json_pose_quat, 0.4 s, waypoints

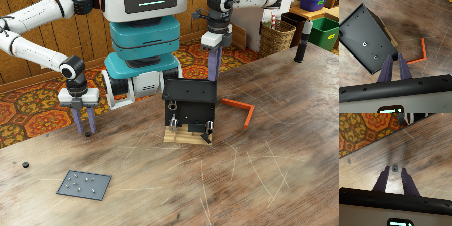R 330 -330 35, 0 0 -100, 37 93 0, 36. L 440 118 222, 0 1 -100, -59 81 0, 17. Base. Camera 1245 -359 798, -73 28 -63, 37 93 -1
{"right": {"position": [0.330, -0.330, 0.035], "rotation": [0.002, -0.189, -0.982, -0.002], "gripper": 0.036}, "left": {"position": [0.440, 0.118, 0.222], "rotation": [0.003, -0.310, 0.951, 0.002], "gripper": 0.017}, "base": [0.000, 0.000, 0.000]}

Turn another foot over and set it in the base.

{"right": {"position": [0.329, -0.330, 0.032], "rotation": [0.000, -0.188, -0.982, -0.002]}, "left": {"position": [0.441, 0.118, 0.219], "rotation": [0.003, -0.310, 0.951, 0.003], "gripper": 0.000}}
